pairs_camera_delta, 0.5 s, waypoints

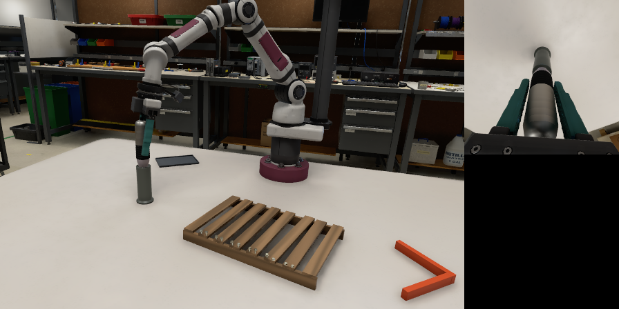R -241 -16 909, -19 96 21, 50 28 -82, 40. Camera 428, 3 -95 -31

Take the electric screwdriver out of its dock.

position x=+1 y=-7 z=-2 rotation rx=+0.1 ry=+0.0 rz=-0.2 grip=+20
